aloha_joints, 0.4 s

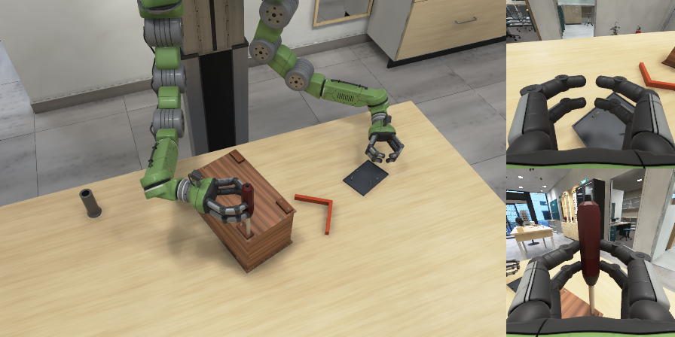R joints 17 20 40 49 111 -82 43, 733 -154 1096, 61 79 8, 79 -61 -2, 23, tips 18 -20 145, 18 19 145, -18 19 145, -18 -20 145. L joints 50 -16 59 47 99 -84 29, 566 420 861, 91 -33 -26, -35 -94 0, 12, tips 18 14 131, 18 -14 131, -18 -14 131, -18 14 131. Torso joints 638. Base. Camera 1341 -361 1988, -61 23 -76, 34 94 0
[0.869, -0.277, 1.025, 0.815, 1.719, -1.459, 0.505, 0.09, 0.018, 0.014, 0.131, 0.018, -0.014, 0.131, -0.018, -0.014, 0.131, -0.018, 0.014, 0.131, 0.298, 0.344, 0.698, 0.856, 1.933, -1.427, 0.742, 0.18, 0.018, -0.020, 0.145, 0.018, 0.019, 0.145, -0.018, 0.019, 0.145, -0.018, -0.020, 0.145, 0.638, 0.000, 0.000, 0.000]

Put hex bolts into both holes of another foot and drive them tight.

[0.868, -0.276, 1.025, 0.814, 1.718, -1.458, 0.506, 0.09, 0.018, 0.014, 0.131, 0.018, -0.014, 0.130, -0.018, -0.014, 0.131, -0.018, 0.014, 0.131, 0.299, 0.340, 0.691, 0.852, 1.932, -1.430, 0.735, 0.06, 0.018, 0.003, 0.134, 0.016, -0.015, 0.127, -0.020, -0.015, 0.127, -0.018, 0.014, 0.127, 0.638, 0.000, 0.000, 0.000]
